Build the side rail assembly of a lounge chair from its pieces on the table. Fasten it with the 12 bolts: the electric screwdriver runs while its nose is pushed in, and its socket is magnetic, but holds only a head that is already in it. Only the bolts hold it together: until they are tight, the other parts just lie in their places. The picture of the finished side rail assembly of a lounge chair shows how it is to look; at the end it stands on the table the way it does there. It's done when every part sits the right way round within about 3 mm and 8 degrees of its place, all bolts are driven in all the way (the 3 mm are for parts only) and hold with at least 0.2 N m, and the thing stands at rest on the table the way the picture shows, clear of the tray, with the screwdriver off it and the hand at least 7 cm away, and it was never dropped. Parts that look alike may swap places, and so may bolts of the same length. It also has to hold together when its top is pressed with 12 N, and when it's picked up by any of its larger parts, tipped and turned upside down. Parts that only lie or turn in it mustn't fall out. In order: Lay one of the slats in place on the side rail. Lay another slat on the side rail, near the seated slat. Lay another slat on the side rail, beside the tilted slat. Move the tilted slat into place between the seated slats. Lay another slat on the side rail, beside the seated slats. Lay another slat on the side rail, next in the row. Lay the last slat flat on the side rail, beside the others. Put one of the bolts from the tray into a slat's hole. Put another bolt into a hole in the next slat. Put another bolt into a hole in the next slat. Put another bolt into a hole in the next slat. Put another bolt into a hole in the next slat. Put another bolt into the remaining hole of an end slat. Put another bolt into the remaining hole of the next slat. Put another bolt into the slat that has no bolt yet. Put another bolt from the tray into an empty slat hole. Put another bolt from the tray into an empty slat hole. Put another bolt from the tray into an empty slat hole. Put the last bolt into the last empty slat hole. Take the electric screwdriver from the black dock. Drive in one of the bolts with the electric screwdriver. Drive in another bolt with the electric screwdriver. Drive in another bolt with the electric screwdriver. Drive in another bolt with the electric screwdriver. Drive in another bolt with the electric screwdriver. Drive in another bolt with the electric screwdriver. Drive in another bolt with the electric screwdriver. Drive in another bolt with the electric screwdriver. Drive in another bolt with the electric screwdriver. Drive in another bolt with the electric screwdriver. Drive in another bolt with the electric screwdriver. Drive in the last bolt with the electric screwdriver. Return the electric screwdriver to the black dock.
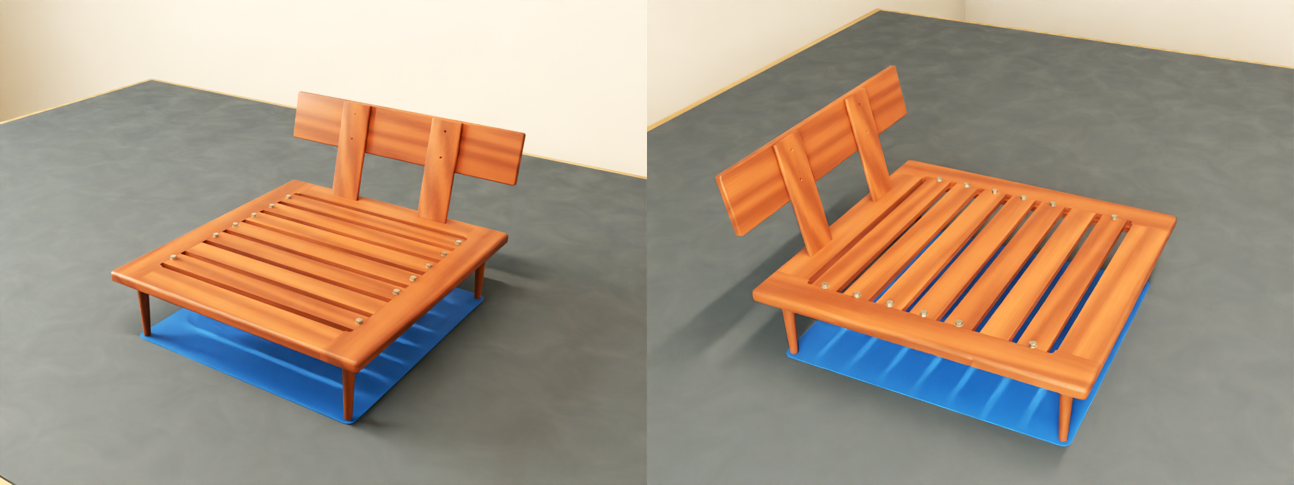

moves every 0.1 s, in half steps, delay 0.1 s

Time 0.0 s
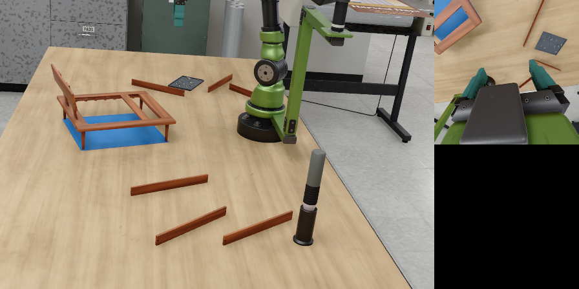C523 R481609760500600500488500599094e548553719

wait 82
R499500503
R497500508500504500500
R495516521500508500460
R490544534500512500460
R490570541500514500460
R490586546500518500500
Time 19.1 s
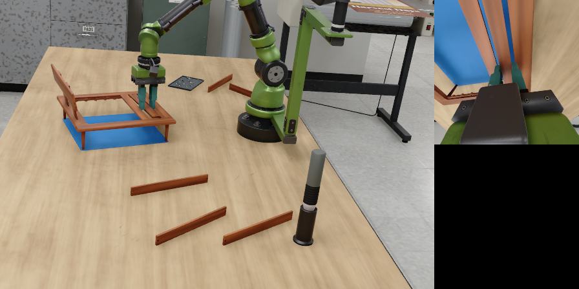C523 R465664694501600498590500544023e526559704

hold
R500500504503500501500
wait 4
R497500504
hold
hold
R497500504501502502500
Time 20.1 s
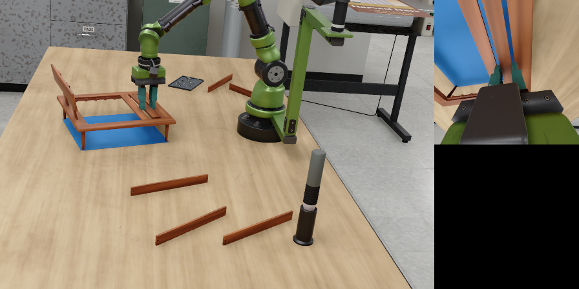C523 R465664694501600499590500543023e526559703

hold
hold
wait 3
R497498504502500499514
R497498504502500499506
hold
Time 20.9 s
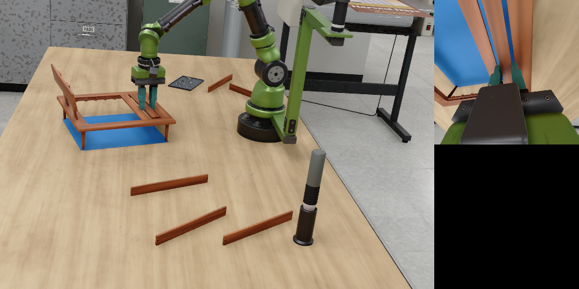C523 R465664694501600499590499543023e526560703

hold
hold
R501500502
hold
hold
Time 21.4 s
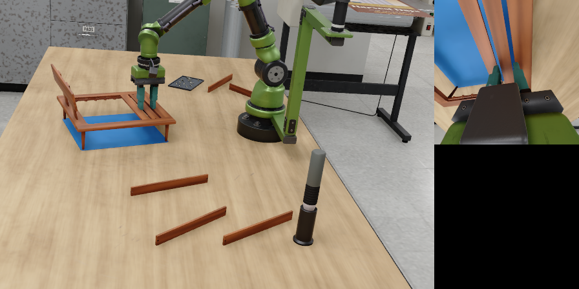C523 R465664695501600499590500543029e526560703

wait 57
R500494500
R500478500
R500466513
R499464543500496500500
R501468573500494500507
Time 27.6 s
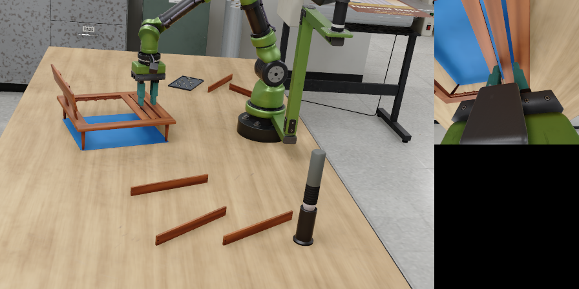C523 R465659697501600499590500543029e530558705

R509474592500494500500
R516482602500494500500
R520492604500494500500
R526498604500492500500
R534502602502492499500
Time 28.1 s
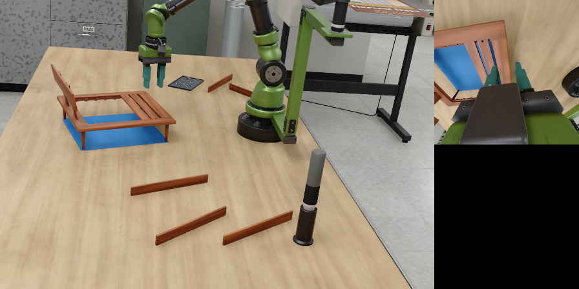C523 R469654723500600499587500549036e534556713

R540504601502492499500
R547502597500492500500
R552500593500492500500
R553502587502492499500
R557504585502492499500
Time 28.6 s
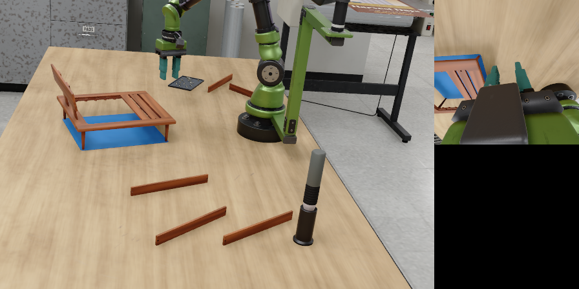C523 R481654749500600499583500556036e538555719

R562504587500492500500
R567504587500492500500
R573506582502492499500
R577508573502492499500
R577508564501492502500
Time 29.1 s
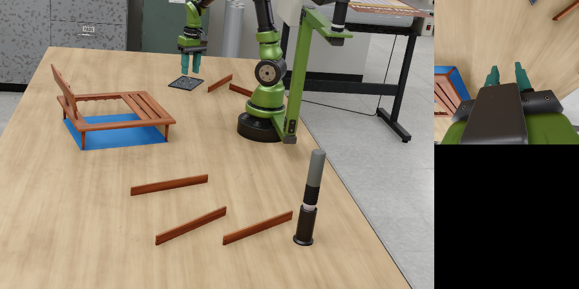C523 R500655772501600500579500562036e541554724

R580510560500492500500
R587512557502494499500
R593514554502492499500
R594516548502492499500
R595516541500492500500
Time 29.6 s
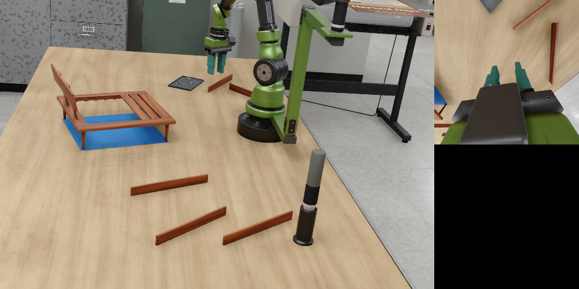C523 R523659788500600500574500567036e544555730

R597516536500492500500
R599520531500494500500e498508528
R600524525502494499500e488512529
R596530516502492499500e481516534
R584538511500494500500e477522543
